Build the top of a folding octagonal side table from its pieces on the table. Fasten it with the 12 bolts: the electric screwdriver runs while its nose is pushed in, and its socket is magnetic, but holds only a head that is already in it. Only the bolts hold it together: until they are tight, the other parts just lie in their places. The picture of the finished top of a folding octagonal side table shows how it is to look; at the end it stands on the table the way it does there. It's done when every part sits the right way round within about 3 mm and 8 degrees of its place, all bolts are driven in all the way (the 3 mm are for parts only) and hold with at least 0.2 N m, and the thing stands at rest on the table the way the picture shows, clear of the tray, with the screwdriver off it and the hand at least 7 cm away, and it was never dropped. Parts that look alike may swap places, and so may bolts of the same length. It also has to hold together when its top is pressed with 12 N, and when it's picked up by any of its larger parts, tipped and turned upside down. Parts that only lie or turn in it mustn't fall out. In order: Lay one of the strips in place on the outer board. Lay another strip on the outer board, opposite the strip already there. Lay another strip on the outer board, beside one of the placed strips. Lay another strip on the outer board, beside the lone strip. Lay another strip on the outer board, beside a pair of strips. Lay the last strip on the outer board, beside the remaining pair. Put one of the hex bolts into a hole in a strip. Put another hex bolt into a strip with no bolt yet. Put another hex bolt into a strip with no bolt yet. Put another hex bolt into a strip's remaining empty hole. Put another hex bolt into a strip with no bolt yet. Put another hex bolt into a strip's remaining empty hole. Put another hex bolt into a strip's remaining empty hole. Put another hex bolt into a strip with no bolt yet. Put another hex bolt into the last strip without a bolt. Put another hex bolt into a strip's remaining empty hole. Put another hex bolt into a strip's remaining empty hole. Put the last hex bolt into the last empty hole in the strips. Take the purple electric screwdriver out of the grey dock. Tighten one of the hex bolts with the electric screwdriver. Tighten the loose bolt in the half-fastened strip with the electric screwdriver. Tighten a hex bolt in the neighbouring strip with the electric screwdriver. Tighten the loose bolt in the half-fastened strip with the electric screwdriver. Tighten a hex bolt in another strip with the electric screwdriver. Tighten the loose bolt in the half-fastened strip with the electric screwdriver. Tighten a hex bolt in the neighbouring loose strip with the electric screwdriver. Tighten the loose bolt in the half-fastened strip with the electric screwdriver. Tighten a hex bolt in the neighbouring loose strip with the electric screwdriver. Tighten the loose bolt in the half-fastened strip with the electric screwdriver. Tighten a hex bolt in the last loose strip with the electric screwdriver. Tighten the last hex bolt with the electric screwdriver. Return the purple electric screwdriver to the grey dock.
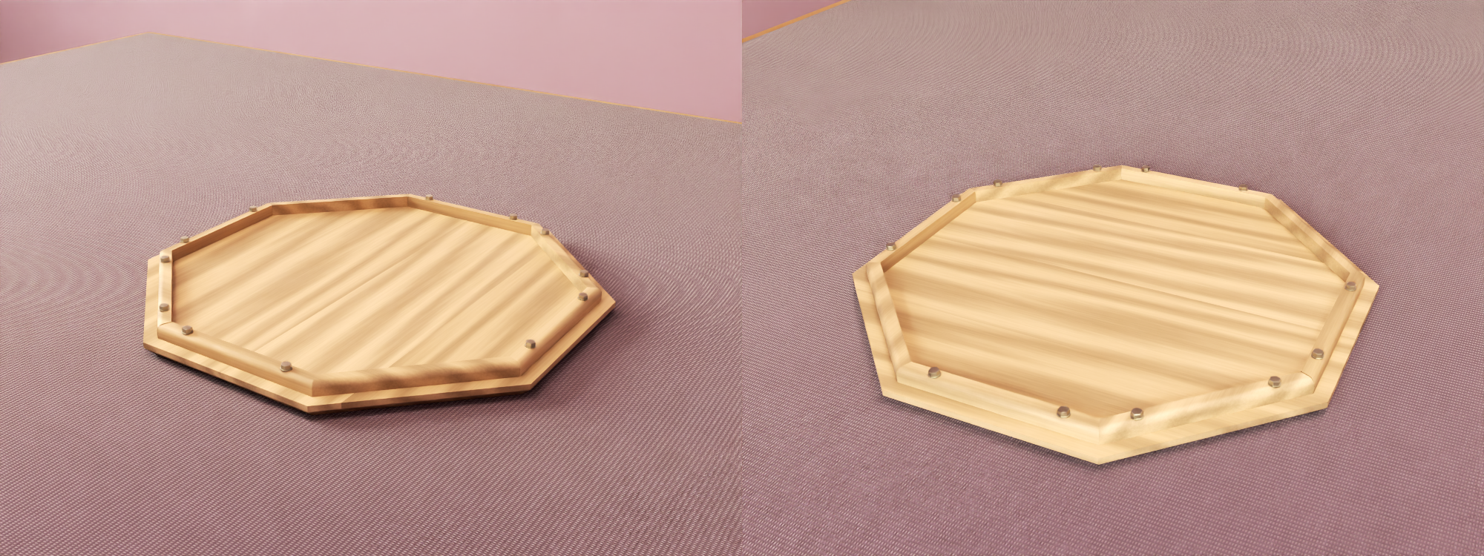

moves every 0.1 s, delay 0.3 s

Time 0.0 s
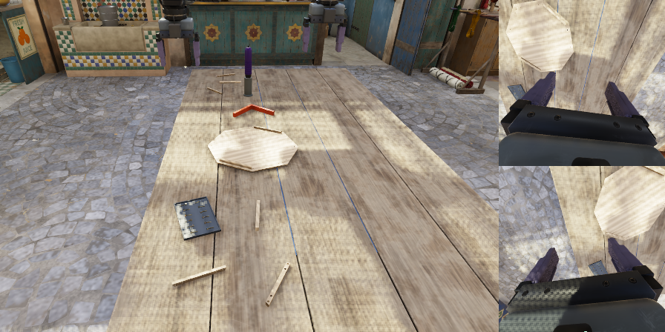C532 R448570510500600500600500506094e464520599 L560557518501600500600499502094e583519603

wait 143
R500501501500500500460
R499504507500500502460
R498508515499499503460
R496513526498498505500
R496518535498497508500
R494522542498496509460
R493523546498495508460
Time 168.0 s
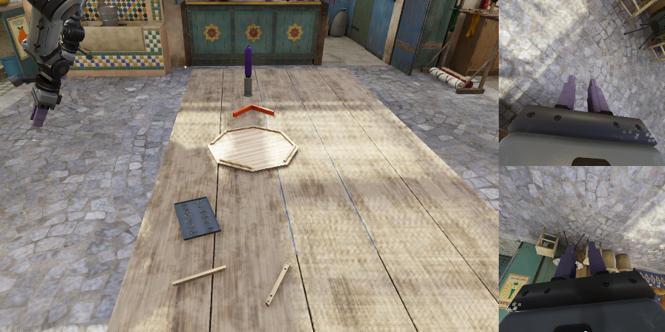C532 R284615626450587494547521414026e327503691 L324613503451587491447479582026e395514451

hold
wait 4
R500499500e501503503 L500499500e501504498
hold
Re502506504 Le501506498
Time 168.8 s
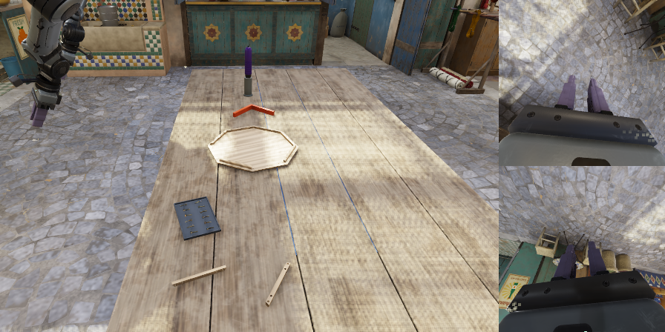C532 R284615626451587494547521414026e327503691 L323613503451587491447479582026e395514451

Re503507505
Re503509505 Le501509497
Re502508504
Re502509505 Le501510497
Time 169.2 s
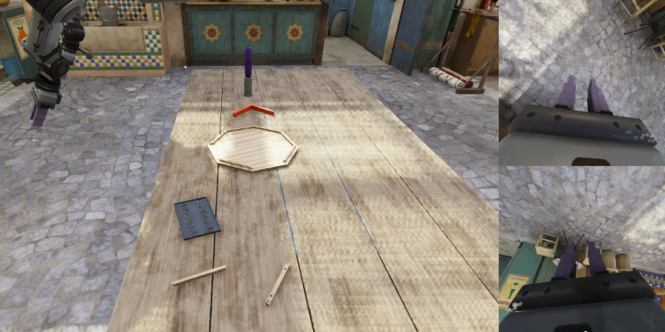C532 R284615626450587494547521414026e328505692 L323613503451587491447479582026e396515450

Re503509505 Le501510497
Re503511505 Le501511498
Re503511504 Le500511498
Re503513504 Le499511498
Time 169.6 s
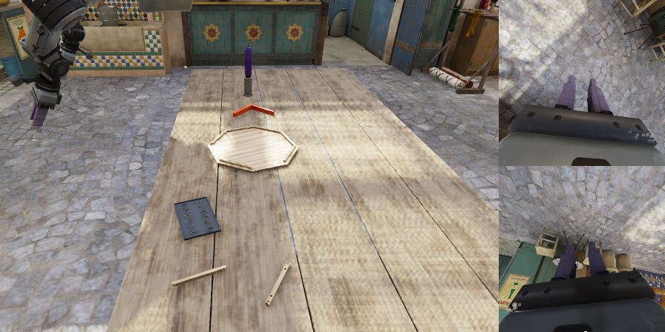C532 R284615626450587494547521414026e329509694 L323613503451587491447479582026e396519449

Re503513504 Le499511498
Re502513504 Le499512498
Re502513503 Le499512498
Re502514503 Le498511499
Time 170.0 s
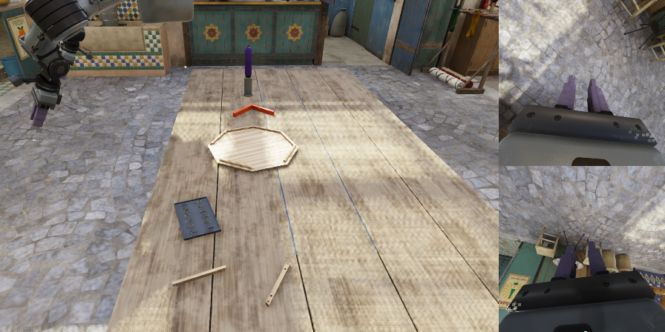C532 R284615626450587494547521414026e330514696 L324613503451587491447479582026e397524448

Re502514503 Le498511499
Re502513502 Le498511499
Re501513502 Le498511499
Re501512502
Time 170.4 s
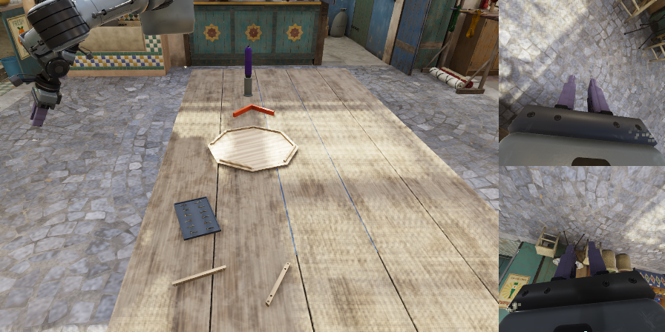C532 R284615626450587494547521414026e332520698 L324613503451587491447478582026e396529447

Re501512501 Le498509500
Re501511501
Re501511501 Le499508500
hold
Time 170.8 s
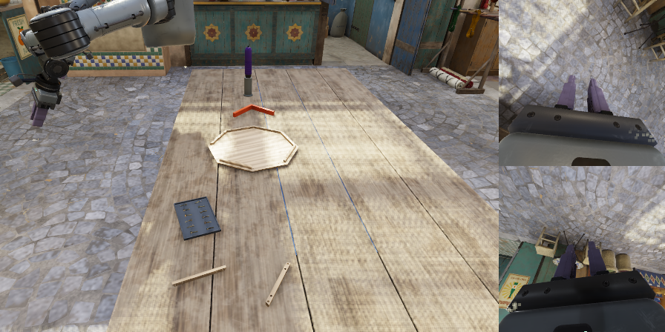C532 R284615626450587494547521414026e333526699 L324613503451587491447479582026e396534447

R500501500e500508500 L500501500e499507500
hold
Re501509500 Le499507500
hold
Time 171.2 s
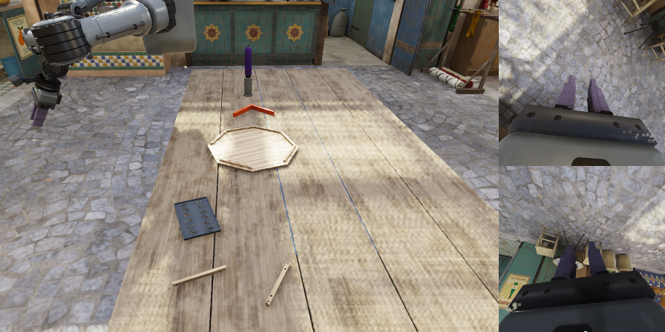C532 R284615626451587494547521414026e333530700 L324613503451587491447479582026e396537446

R500501500
hold
hold
hold
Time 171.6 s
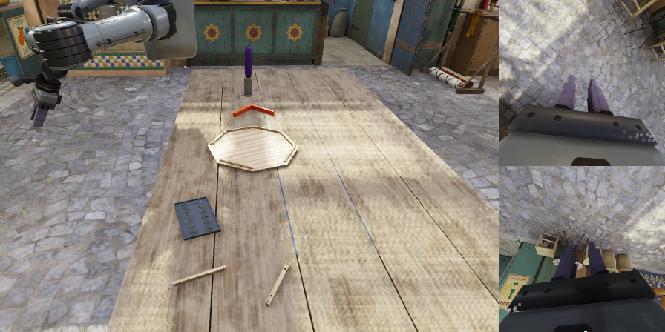C532 R284615626451587494547521414026e334533700 L324613503451587491447479582026e396540446

hold
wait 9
L499501498500499500503
L498500491500498500500
L496500482500495499500
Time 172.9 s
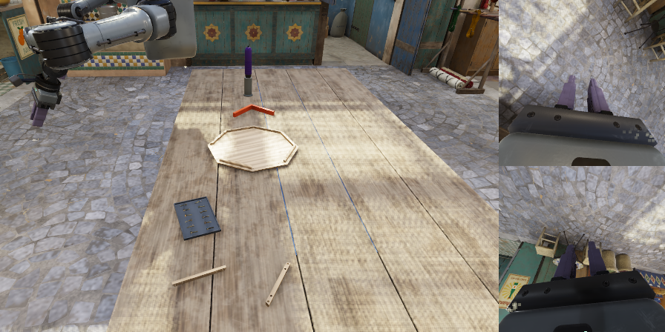C532 R284615626450587494547521414026e334533700 L324613503451587491447479582026e396540446

L492500468500491498500
L489500456501488498496
L490501450501486498500
L493502447501485497500
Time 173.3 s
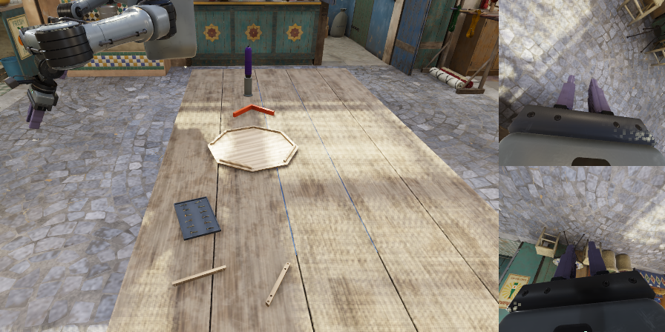C532 R284615626450587494547521414026e334533700 L322613497453587488442479579029e397540446

L494503446501485497500
L494503445501484498506e508496497
L496502446501484498500
L498502448501484498500
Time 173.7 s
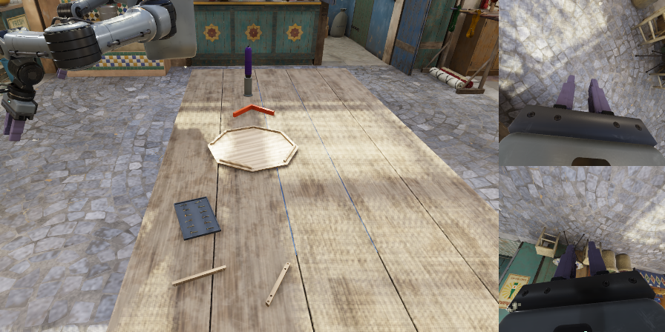C532 R284615626450587494547521414026e334533700 L318614474460589480426481564023e403539443

L499503449502484498500
L500503448502483498500
L503503447502483498500
L506504448502482498500
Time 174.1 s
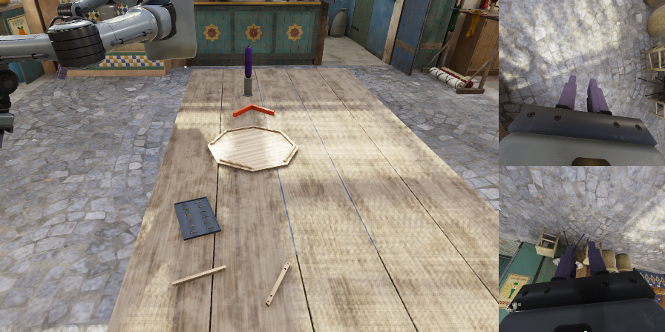C532 R284615626450587494547521414026e334533700 L316615450469591474412482543024e406539442

L509504448502482498500
L511504450502482498500e493498502
L514504452502482498500
L517504455502482499500
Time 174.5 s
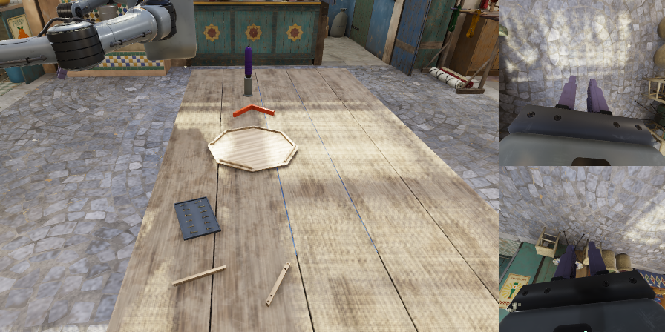C532 R284615626450587494547521414026e334533700 L318617426479593470403484517024e405539443

L520505458503482499500
L522505460503482499500
L524505463503482499500
L527505467503481500500
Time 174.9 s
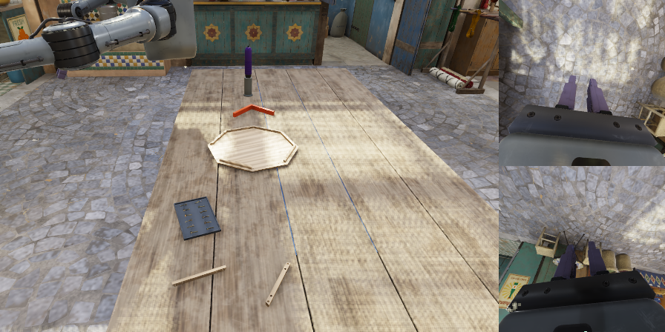C532 R284615626450587494547521414026e334534700 L325619404490595470402486489024e402539444

L530505470502481500500
L533506472503482500500
L536506475503482500500
L538506477503482500500
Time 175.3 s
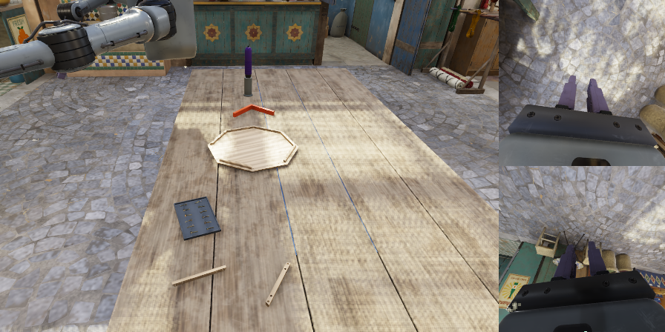C532 R283615626450587494547521414026e334534700 L337621388499596473409488460024e398541445

L540506480503482500500
L542505485503482501500
L545504489502482501500
L549504492502482501500
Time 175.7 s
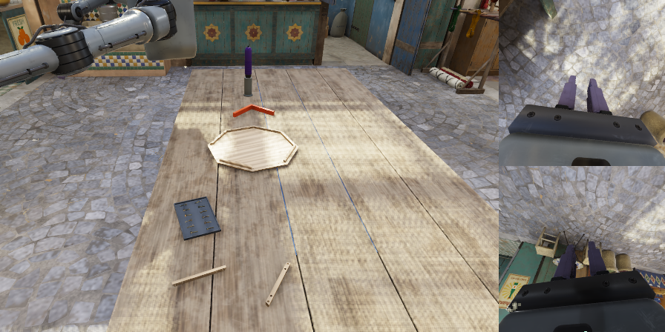C532 R284615626450587494547521414026e334534700 L354623376505598479424491436024e396543446

L551505495503482502500
L551505497503482502500
L552505500503482502500
L552504504503483502500
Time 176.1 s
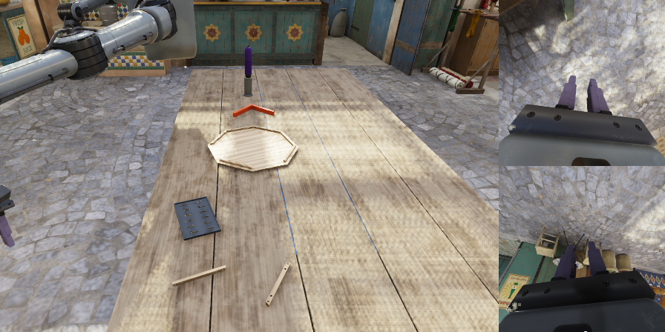C532 R284615626450587494547521414026e334534700 L375626372508598485445492417024e406544443

L552504507502484502500
L551505509502484503500
L551506511502485503500
L551505512502485502500
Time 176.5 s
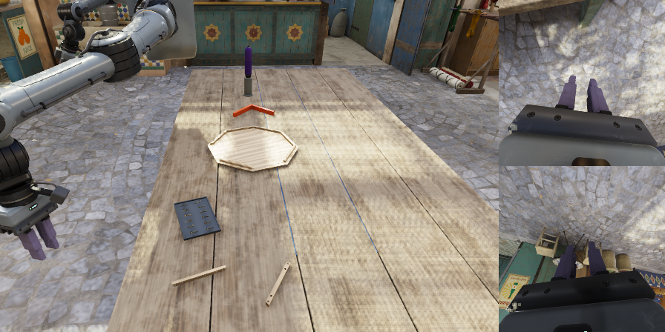C532 R284615626450587494547521414026e334534700 L398628372509599491469494405024e427544439

L550505513502485502500
L550505514501486503500
L550505516501486503500e541486514
L549505517501486502500
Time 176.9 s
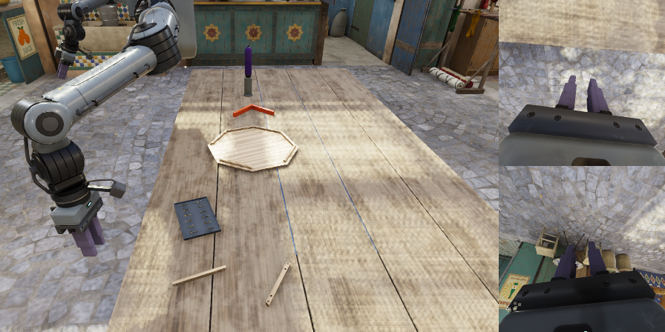C532 R284615626450587494547521414026e334534700 L422630377507600496493496400024e449540440

L547505518501487503500
L547504519501487503500e535489519
L546504520501487502500
L542505519500489502500
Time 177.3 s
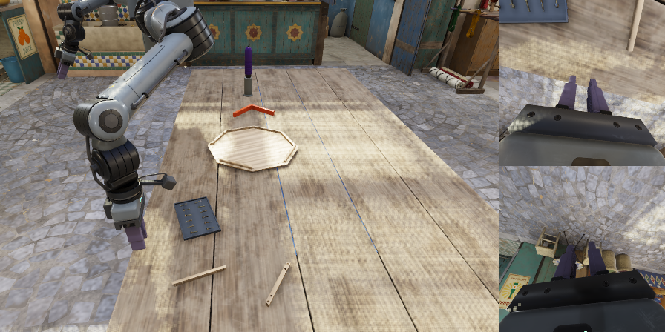C532 R284615626450587494547521414026e334534700 L444632385503600498515497401024e467533446

L530504513500492502500
L517503507500495501500
L507501503
L503500501500499500500
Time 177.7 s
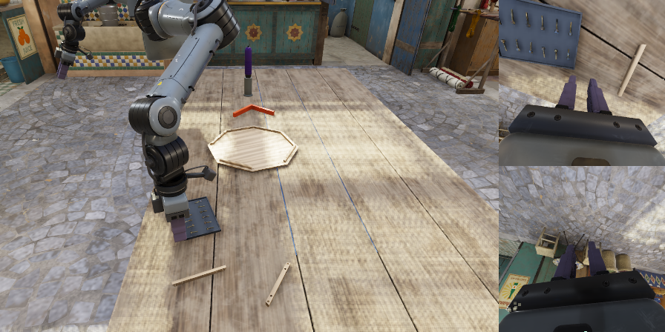C532 R284615626451587494547521414026e334534700 L464635393500600499533499405024e482529455

hold
hold
hold
hold
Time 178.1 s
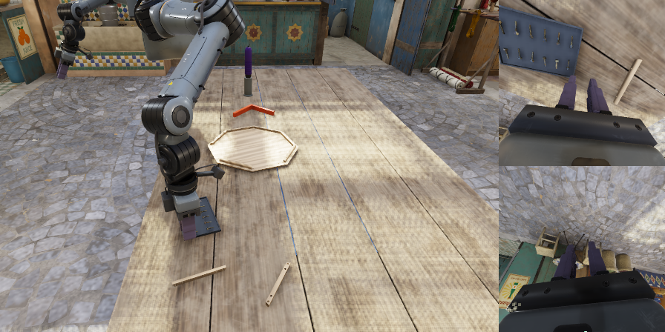C532 R284615626450587494547521414026e334534700 L467635395499600499536499407024e485528457

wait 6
L502501498500500500508
L508502494
L516502488
L523503481500501500500
L528505476
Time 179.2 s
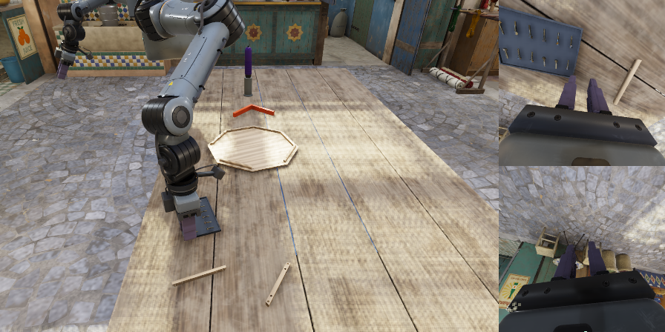C532 R284615626450587494547521414026e334534700 L467635394499600499536499407024e484529457

L531506475500501500500
L530506477
L526507479
L520508482
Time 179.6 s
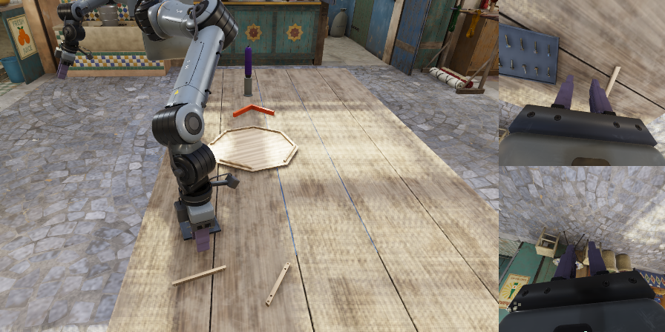C532 R284615626450587494547521414026e334534700 L477637386499600499535499406032e479531453

L511510489
L503511496500501500500
L501510499
L500507500
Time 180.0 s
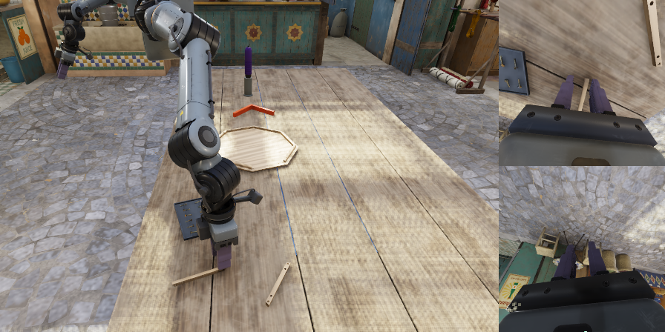C532 R284615626450587494547521414026e334534700 L488640377499600499534500406032e469538447

hold
L500501500
hold
L500500500500500500468
